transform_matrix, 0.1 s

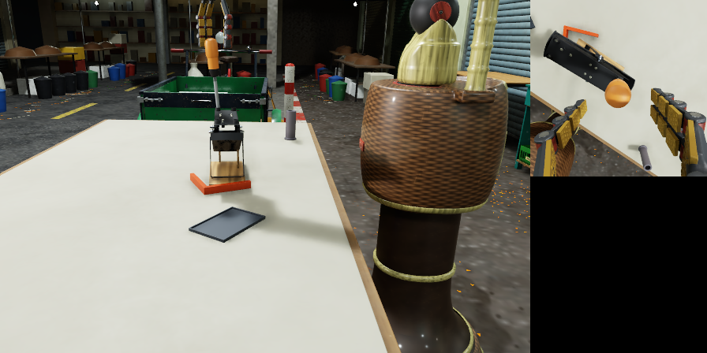R 642 -25 371, 0 -1 -100, 68 -73 1, 96. Base. Camera 455 1289 400, 3 -95 -31, -100 -3 1
matrix: 0.732 0.681 0.002 0.642 0.681 -0.732 -0.009 -0.025 -0.004 0.008 -1.000 0.371; gripper: 0.096
base: 0.000 0.000 0.000

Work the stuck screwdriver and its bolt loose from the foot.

matrix: 0.733 0.681 0.005 0.642 0.681 -0.733 -0.009 -0.024 -0.003 0.010 -1.000 0.368
